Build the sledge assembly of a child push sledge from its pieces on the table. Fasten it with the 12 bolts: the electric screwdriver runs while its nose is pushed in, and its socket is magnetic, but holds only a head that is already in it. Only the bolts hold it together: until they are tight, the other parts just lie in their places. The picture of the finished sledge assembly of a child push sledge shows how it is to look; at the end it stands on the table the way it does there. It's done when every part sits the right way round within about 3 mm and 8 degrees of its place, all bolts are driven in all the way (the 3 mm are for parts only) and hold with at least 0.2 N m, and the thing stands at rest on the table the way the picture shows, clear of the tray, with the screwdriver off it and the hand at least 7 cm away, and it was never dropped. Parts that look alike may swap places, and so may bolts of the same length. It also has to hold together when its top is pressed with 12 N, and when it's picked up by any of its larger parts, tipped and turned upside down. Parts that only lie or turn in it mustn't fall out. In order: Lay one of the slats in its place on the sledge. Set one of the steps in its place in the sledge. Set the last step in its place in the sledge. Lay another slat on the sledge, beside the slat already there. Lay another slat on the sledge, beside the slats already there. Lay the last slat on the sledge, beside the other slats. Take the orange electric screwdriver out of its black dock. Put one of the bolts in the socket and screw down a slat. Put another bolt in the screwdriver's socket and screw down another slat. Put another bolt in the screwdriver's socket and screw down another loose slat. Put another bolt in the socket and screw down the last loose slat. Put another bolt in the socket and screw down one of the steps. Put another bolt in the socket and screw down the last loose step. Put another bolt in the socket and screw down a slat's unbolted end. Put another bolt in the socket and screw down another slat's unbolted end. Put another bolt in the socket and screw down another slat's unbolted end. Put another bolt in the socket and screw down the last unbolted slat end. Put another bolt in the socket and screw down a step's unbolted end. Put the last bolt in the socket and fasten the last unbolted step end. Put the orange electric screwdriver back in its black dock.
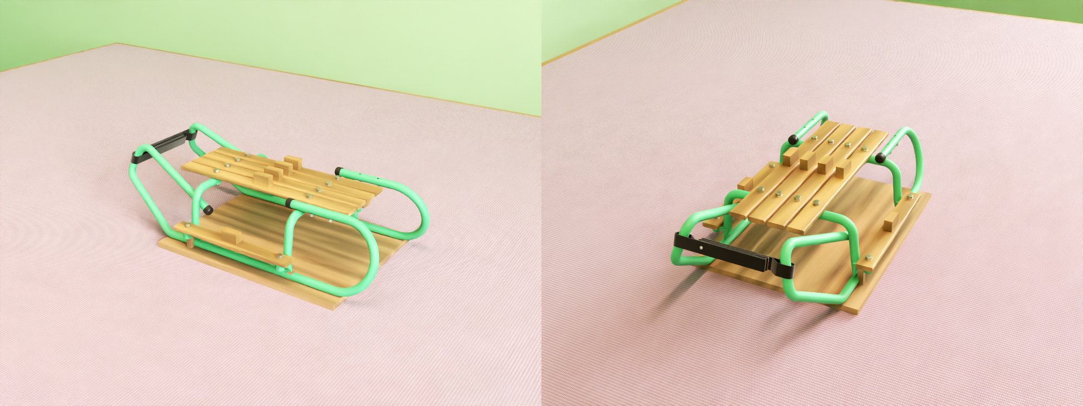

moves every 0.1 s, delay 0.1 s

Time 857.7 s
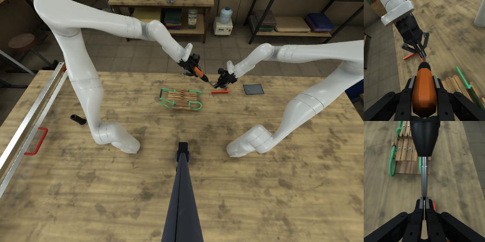C566 R560673395445583501503500600002e656575343 L525643396568573498472523407033e402557371

L500498500486486501500
L499499501486486501500
L499498500487487501500
L499499501487487501500
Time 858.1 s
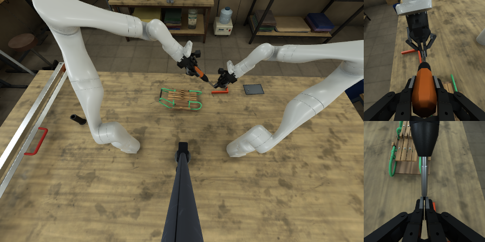C566 R560673395445583501503500600002e656576343 L525642396568573497489506401033e404555369

L499499500486486501500
L499498500486486501500
L500498500487486501500
L500498500487486501500
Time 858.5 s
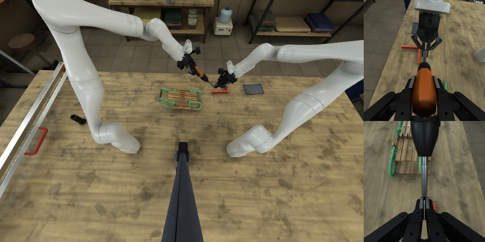C566 R560673395445583501503500600002e656576343 L526642396568573496510485402033e406552367

L500498500486486501500
L499498500486486501500
L499498500487487501500
R500499500 L500498500488488500500
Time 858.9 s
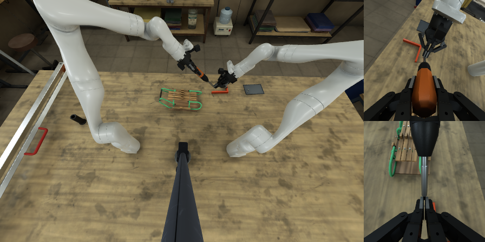C566 R560673395445583501503500600002e656576343 L526641397568573495529466410033e409550365

L499499501492492500500
R500499501
hold
hold
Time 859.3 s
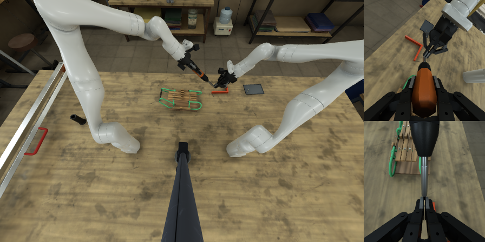C566 R560673396445583501503501600002e656575343 L526641397568573495536460415033e410550364

hold
L500499500
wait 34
R500500500
R500501500500500500514
R500502500500500500504
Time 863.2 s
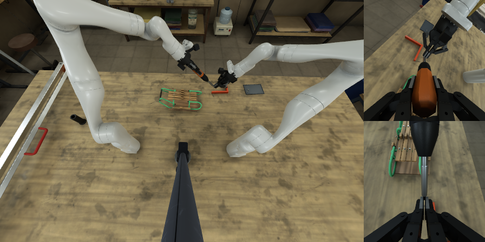C566 R560673396445583501503500600002e656575343 L526641397568573495536460415033e410550364

hold
L500498500
hold
L500498500
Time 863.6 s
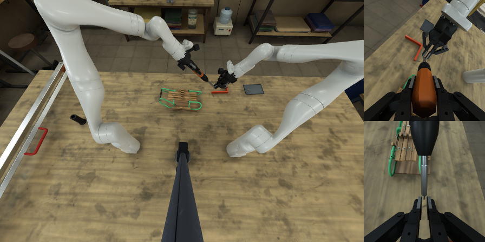C566 R560674396445583501503500600010e656576343 L526641397568573494536461415033e410550364

R501501500 L499497500
R502503500 L497496500
R504504500 L495494500500501501500
R505505498 L493492498499503504500
